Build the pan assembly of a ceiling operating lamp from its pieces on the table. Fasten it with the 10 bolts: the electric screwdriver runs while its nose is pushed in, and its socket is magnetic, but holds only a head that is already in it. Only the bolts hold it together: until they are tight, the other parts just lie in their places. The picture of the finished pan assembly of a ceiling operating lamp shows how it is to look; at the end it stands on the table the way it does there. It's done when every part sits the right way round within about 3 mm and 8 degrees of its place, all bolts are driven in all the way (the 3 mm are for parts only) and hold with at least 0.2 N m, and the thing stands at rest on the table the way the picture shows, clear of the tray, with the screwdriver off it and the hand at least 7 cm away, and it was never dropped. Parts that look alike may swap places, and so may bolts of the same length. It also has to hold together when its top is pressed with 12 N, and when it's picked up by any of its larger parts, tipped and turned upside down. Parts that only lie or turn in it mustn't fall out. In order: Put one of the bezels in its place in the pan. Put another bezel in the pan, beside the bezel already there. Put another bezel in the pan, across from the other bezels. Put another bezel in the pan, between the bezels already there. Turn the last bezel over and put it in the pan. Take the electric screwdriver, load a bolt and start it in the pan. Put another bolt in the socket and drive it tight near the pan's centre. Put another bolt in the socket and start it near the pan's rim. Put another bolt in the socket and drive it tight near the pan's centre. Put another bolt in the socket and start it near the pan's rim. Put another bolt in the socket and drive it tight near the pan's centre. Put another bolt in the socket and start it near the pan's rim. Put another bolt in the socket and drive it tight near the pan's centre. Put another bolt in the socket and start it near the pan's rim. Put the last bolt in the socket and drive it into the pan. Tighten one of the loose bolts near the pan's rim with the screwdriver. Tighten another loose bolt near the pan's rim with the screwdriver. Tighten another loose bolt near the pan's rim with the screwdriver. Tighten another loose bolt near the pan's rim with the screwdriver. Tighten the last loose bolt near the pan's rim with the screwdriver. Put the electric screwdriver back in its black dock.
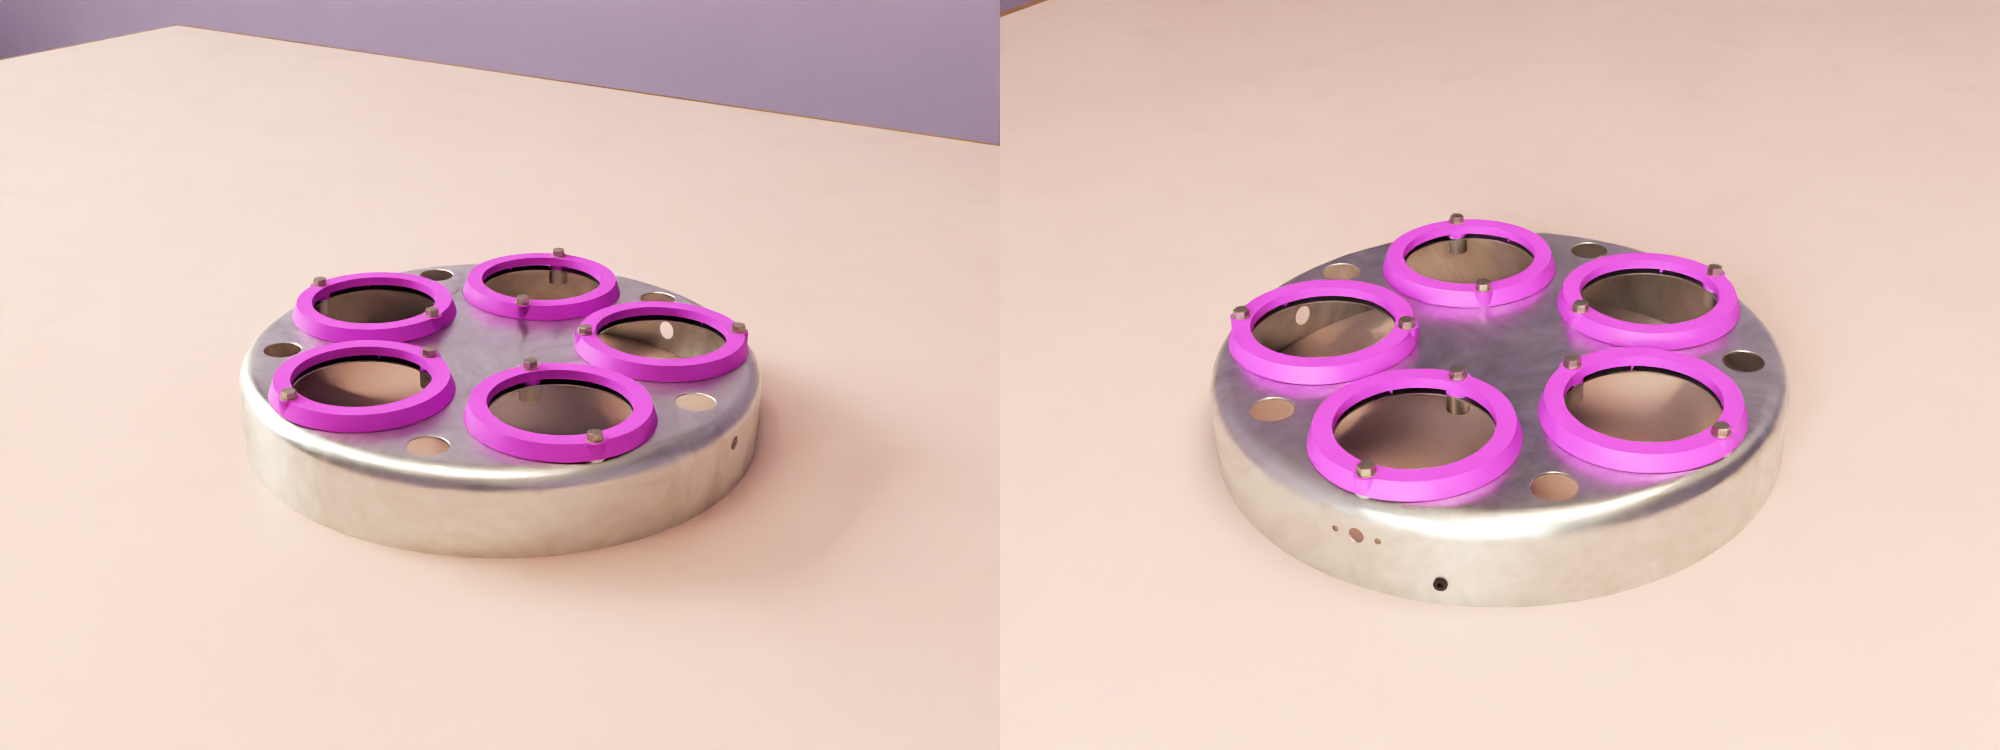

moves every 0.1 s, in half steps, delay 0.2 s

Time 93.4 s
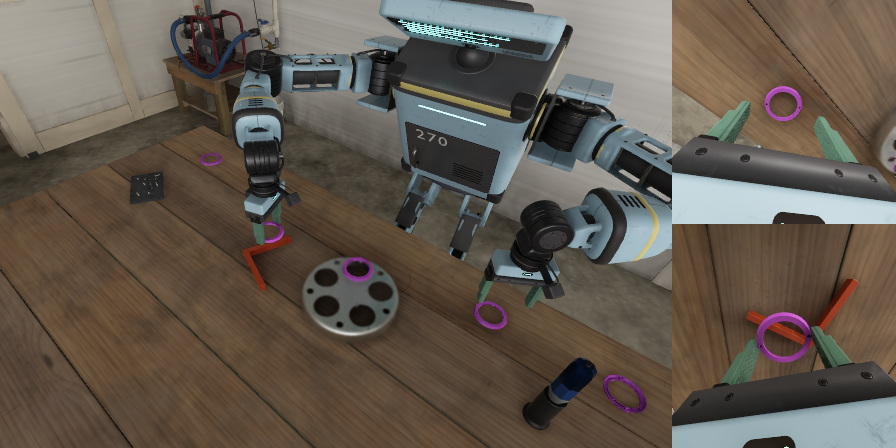C541 R465658419499600499473499404074e455587494 L596660372501600500400501508090e672594371

R582492441498416499500e533494430 L499534504
R579494442500420500500 L502522501e497502497
R575496443500424500500 L502514501
R565502451500434500500 L498504499
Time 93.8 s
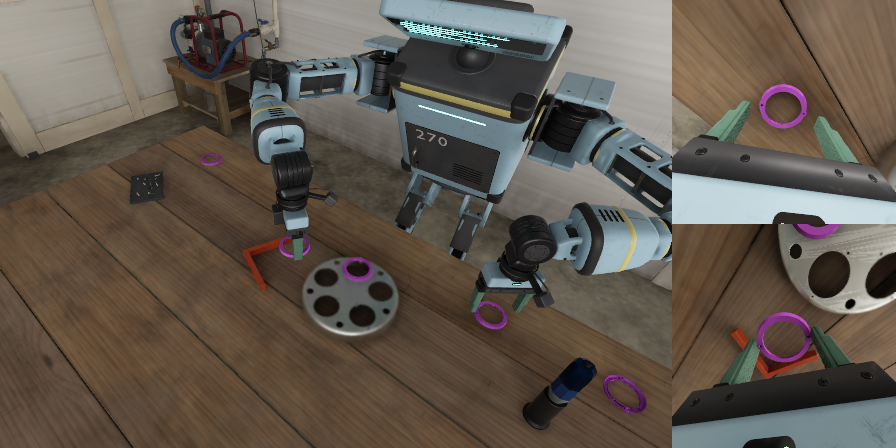C541 R483657406500600499535499406074e461587479 L596670375500600500400500498090e671599371

R551510462498446499500
R536518474498462499500 L500502500
R523524483499476502500
R513528491499488502500
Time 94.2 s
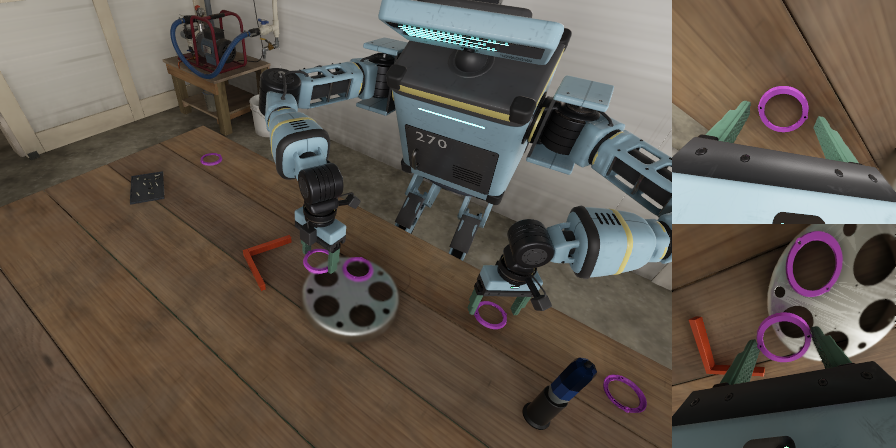C541 R497658395500600499576499435074e469589466 L596672375500600500400500499090e671598370

R503526497
R498518499
R500512500
R500506500
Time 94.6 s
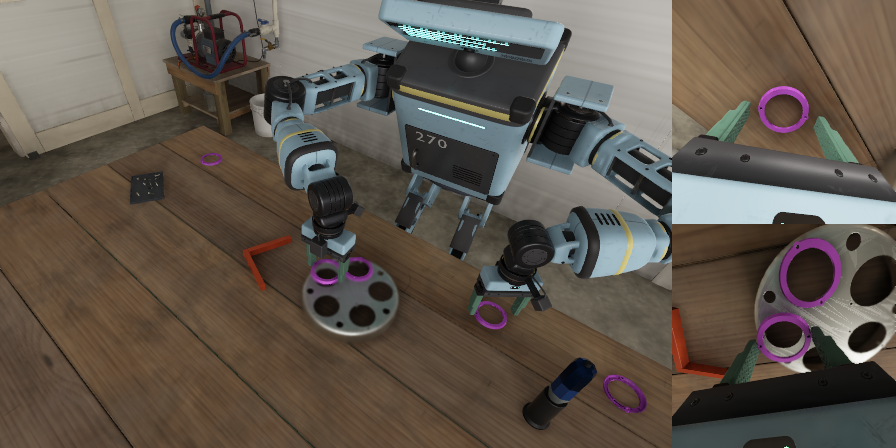C541 R500663393499600499583500444074e471592463 L596672375500600500400500499090e671598370

hold
hold
hold
hold
hold
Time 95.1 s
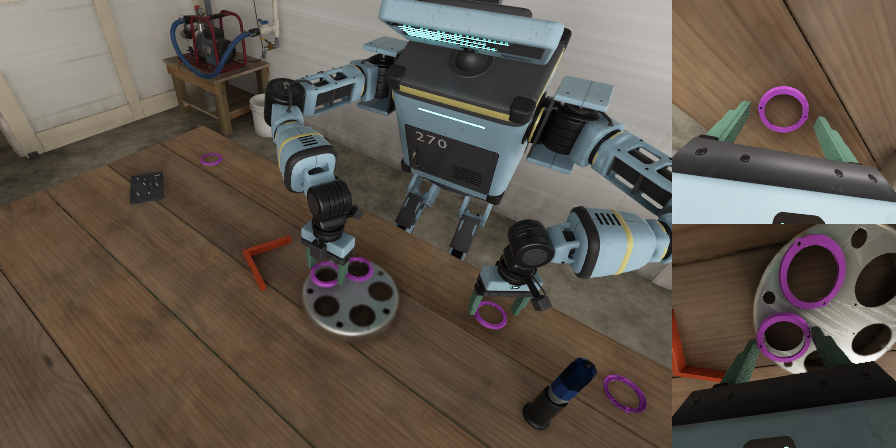C541 R500665393499600499582500443074e471593463 L596672375500600500400500499090e671598370

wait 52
R502502501 L500502500
R502508501502498499500 L499506502501500498500
R502512501 L501512502
R500512500502500499500 L500514500
R500508500 L500512500
R500506500 L499508502
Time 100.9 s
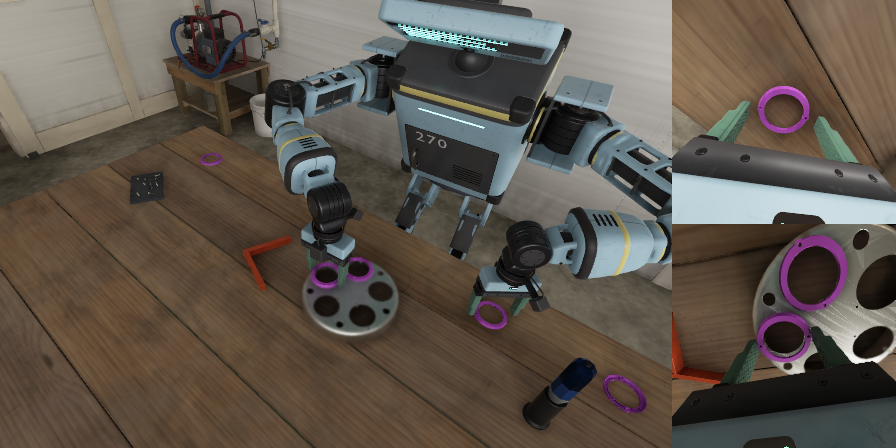C541 R500666393500600500583500444074e472594463 L596674375501600500400501499090e670599370

R500504500 L499506502500502500500
L500504500
R500502500500500500514 L501504498500500500475
R500502500500500500508
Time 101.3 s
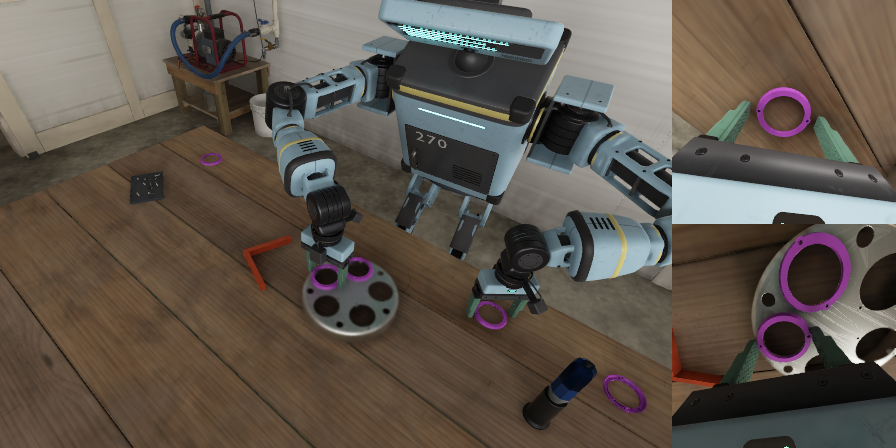C541 R500667393500600500583500444074e472595462 L596676375501600500400501499090e670600370

L500500500
hold
R500496500 L500496500
R500490500 L500490500
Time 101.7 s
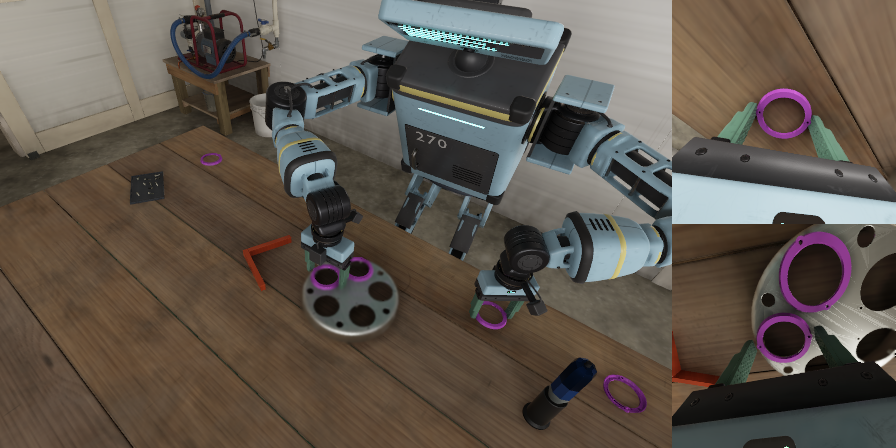C541 R500668393500600500583500444082e472595462 L596676375501600500400501499074e670600370

R499484502500500500508 L500482500
R497476505500502500500e496480507 L498472499
R490470514500506500500 L492462500500502500500
R479470525500510500500 L482456499500508500500
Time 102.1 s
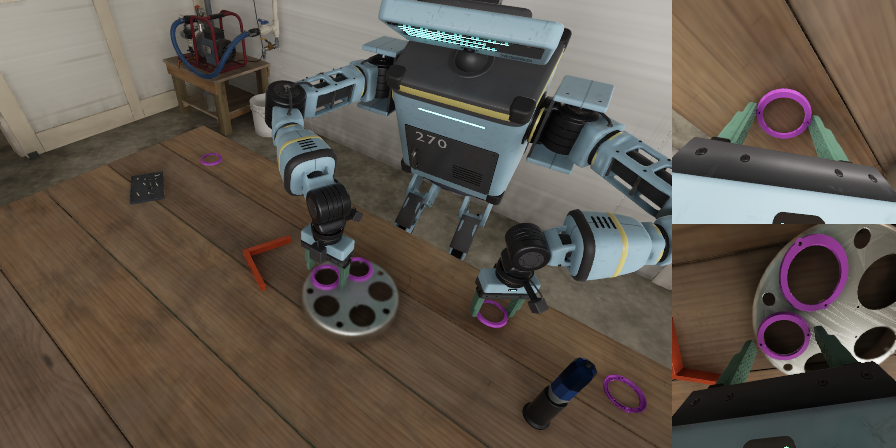C541 R500666393500600500583500444082e472594463 L596674375501600500400501499074e670599370

R468478543500516500500 L468458498500516500500
R456482557500520500500 L450462495500524500500
R445490568500524500500 L432470493500532500500
R439498577501528498500 L414478490500540500500
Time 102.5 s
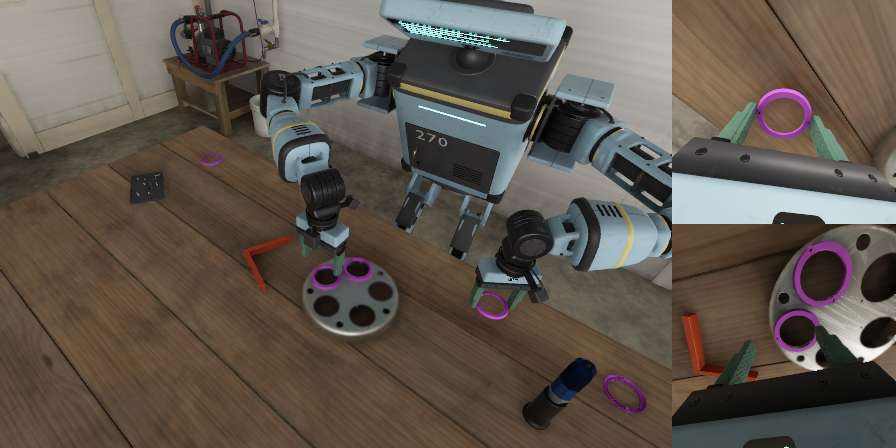C541 R496660399500600500578500438090e467590469 L592665375500600500400500505074e667595369

R437502583501530498500e458492588 L402486489500544500500
R435502584502530501500 L395488489500548500500
R435502584502530501500 L395490489500548500500
R437504585500530500500 L398490488498548499500
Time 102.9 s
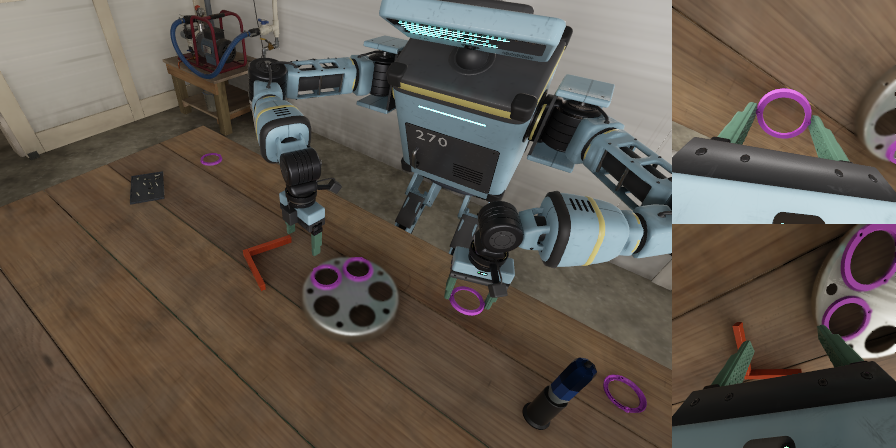C541 R483659415501600499564499423090e457588486 L574660373501600500406501533074e650594365

R437502585500530500500 L398488488498548501500
R437502583502530501500 L397488490499548502500
R439502581502528501500 L399490490499548502500
R438502581500528500500 L400492488500548500500
